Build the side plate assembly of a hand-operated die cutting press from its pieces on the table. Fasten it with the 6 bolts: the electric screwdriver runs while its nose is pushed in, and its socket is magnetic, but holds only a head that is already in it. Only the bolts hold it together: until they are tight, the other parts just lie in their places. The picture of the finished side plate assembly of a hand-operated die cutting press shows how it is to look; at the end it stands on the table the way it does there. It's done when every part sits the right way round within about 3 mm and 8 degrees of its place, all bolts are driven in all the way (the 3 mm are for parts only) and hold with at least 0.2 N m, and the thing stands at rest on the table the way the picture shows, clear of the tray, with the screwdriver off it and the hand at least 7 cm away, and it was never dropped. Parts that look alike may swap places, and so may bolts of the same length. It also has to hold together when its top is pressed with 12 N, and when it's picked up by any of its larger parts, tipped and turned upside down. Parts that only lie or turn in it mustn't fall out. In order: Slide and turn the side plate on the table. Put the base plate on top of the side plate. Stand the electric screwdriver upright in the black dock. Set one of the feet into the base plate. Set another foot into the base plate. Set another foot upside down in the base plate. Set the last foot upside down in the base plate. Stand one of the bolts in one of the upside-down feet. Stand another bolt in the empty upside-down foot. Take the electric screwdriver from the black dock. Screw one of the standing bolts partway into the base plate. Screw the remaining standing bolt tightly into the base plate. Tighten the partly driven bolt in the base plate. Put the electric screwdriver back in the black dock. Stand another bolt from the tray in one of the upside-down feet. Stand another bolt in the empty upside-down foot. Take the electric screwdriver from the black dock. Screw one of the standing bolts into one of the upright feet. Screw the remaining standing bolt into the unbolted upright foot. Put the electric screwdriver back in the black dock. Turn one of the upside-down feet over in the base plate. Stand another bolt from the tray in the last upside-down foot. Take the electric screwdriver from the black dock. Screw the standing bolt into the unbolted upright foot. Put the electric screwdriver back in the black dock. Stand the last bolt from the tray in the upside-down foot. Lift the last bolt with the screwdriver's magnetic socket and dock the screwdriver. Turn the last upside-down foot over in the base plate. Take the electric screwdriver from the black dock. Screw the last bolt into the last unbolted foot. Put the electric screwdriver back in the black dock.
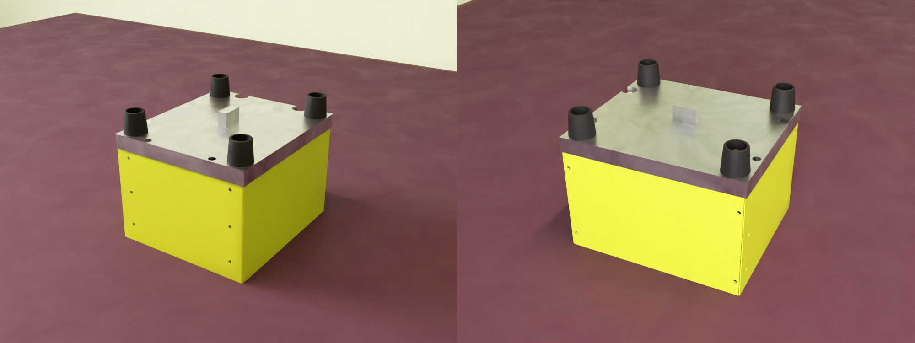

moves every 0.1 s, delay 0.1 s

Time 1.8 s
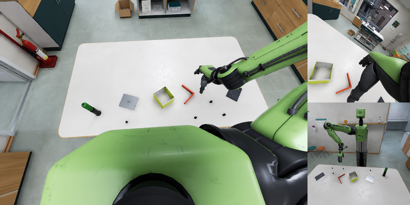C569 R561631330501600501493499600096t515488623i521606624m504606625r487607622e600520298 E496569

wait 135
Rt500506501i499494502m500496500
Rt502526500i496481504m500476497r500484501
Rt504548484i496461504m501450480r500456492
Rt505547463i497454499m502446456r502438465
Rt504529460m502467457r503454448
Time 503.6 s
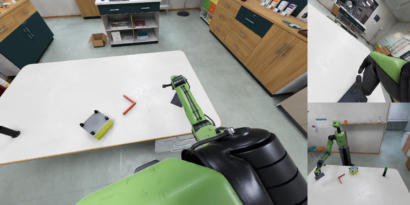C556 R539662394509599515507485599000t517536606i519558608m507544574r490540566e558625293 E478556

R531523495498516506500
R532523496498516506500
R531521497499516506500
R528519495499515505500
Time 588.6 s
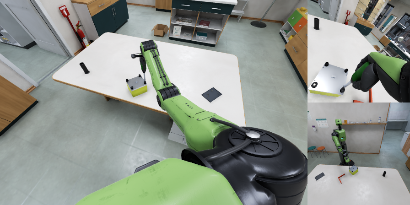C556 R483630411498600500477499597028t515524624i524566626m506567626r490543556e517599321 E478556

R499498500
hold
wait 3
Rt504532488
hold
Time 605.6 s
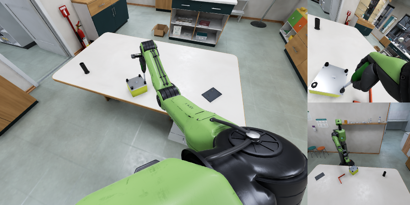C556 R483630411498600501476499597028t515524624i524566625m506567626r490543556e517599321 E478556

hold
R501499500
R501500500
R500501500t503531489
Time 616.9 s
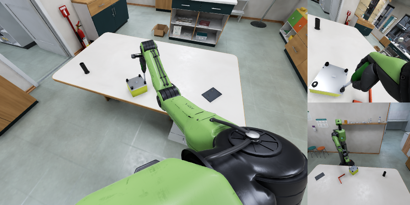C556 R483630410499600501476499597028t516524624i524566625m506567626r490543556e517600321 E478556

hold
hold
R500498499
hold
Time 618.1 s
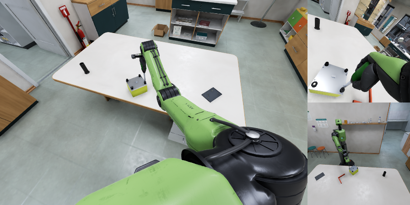C556 R483630411499600501476499597028t516524624i524566625m506567626r490543556e517600321 E478556

R499498499
Rt503532489
hold
R499499500
hold
R500498499
R501499499
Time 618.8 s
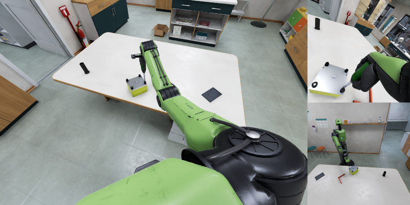C556 R483630411498600501475499597028t516524624i524566625m506567626r490543556e517599321 E478556

R501501499
R500501499t503532488
hold
hold
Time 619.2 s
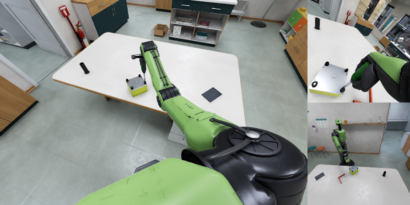C556 R483631410499600501476499597028t516524624i524566625m506567626r490543556e517600321 E478556

hold
Ri498484495
R500499500
hold
hold
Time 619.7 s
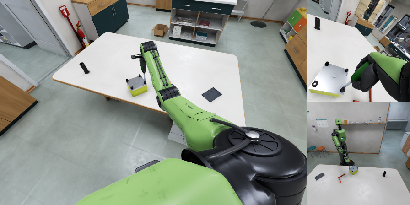C556 R483631411498600501476499597028t516524624i524566625m506567626r490543556e517600320 E478556

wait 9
R500499499
R499501500
R499502500
R500501500
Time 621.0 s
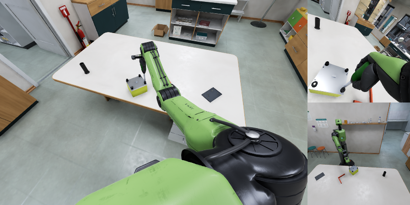C556 R483632411499600501476499597028t516524624i524566625m506567626r490543556e517600321 E478556

R500501499
R500501499
R500501499
hold
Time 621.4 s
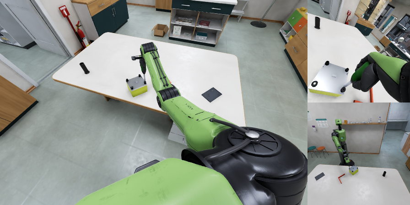C556 R483633411498600501476499597028t516524624i524566625m506567626r490543556e517600320 E478556

R500500500
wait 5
R500500499
R500501499
R500503499
R500505499
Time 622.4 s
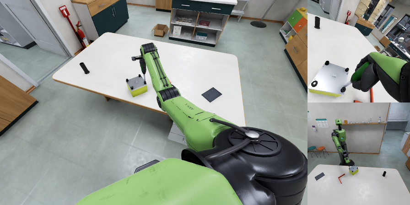C556 R483633411498600501476499597028t516524624i524566625m506567626r490543556e517600320 E478556

R500506499
R500506500
hold
hold
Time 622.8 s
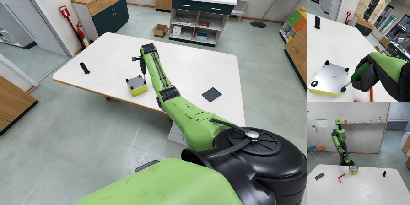C556 R483634411498600501476498597028t516524624i524566625m506567626r490543556e517601321 E478556

R500505499
hold
hold
Rt504532488
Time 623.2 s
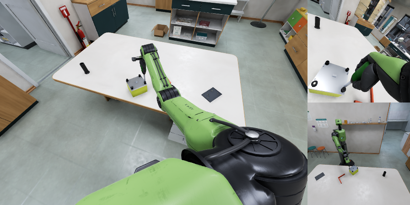C556 R483634411498600501476498597028t515524624i524566625m506567626r490543556e517601321 E478556

hold
hold
hold
hold
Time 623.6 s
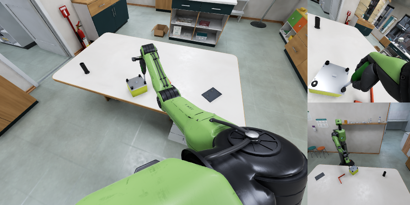C556 R483634411498600501475498597028t516524624i524566625m506567626r490543556e517601321 E478556

hold
hold
Ri497483494
R500503499
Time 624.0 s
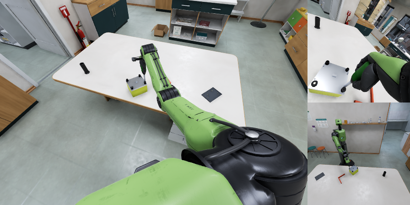C556 R483634411498600501475498597028t516524624i524566625m506567626r490543556e517601321 E478556

R500500499
R500499500
hold
hold
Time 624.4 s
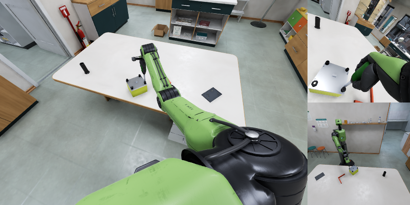C556 R483634411498600501475499597028t516524624i524566625m506567626r490543556e517601320 E478556

R500500499
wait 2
R500501500
R500503500
R500504500
R500505500
